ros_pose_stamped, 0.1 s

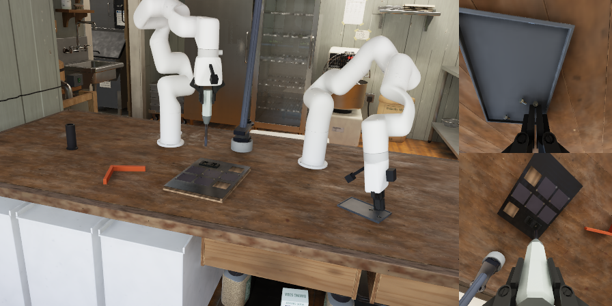R 284 -81 291, -1 1 -100, 54 -84 -1, 34. L 412 570 31, 9 22 -97, -92 39 0, 2. Camera 1652 373 604, -91 -24 -35, -27 96 5
right_pose: {position: {x: 0.2844, y: -0.0815, z: 0.2913}, orientation: {x: -0.960, y: -0.282, z: 0.001, w: 0.005}}
right_gripper: {position: 0.0336}
left_pose: {position: {x: 0.4117, y: 0.5702, z: 0.0305}, orientation: {x: -0.550, y: 0.826, z: 0.068, w: 0.102}}
left_gripper: {position: 0.0022}

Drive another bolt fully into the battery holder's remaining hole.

right_pose: {position: {x: 0.2844, y: -0.0815, z: 0.2925}, orientation: {x: -0.960, y: -0.282, z: 0.001, w: 0.005}}
right_gripper: {position: 0.0000}
left_pose: {position: {x: 0.4113, y: 0.5696, z: 0.0289}, orientation: {x: -0.549, y: 0.827, z: 0.068, w: 0.102}}
left_gripper: {position: 0.0007}
